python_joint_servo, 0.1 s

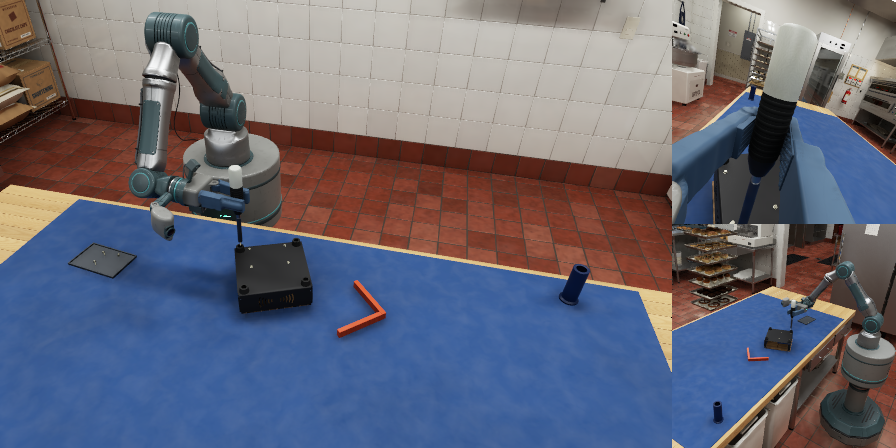R joints -3 35 113 96 86 32, 544 272 231, 7 100 -2, 100 -7 1, 26. Torso joints 56. Base. Camera 1429 695 884, -79 -17 -59, -23 97 3
arm.servo_j([-0.049, 0.606, 1.974, 1.673, 1.500, 0.551])
arm.gripper.move(0.026)
torso.move(0.056)
base.move(0.000, 0.000, 0.000)

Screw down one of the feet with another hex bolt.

arm.servo_j([-0.044, 0.608, 1.978, 1.668, 1.503, 0.546])
arm.gripper.move(0.000)
